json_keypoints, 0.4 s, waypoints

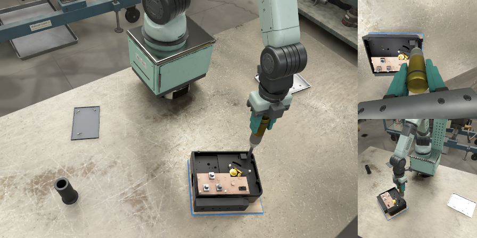R 463 -12 240, 11 4 -99, 34 94 8, 34. Camera 662 -489 829, -46 40 -80, 57 82 8
{"arm": {"points": [450.1, -17.4, 359.0, 454.4, -37.7, 237.7, 472.5, 12.8, 241.9]}}

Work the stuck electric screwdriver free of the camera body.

{"arm": {"points": [442.8, -27.5, 346.9, 456.6, -24.9, 227.3, 463.3, -6.2, 230.2]}}
